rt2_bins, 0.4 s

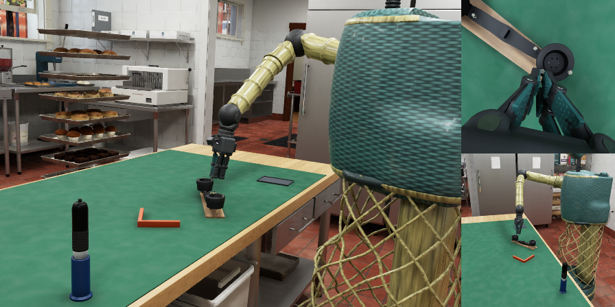R 631 64 96, 7 16 -98, 92 -40 0, 6. Base. Camera -456 1397 523, 60 -78 -20, -78 -62 5

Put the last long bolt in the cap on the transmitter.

0 128 128 128 128 128 127 255 128 128 128
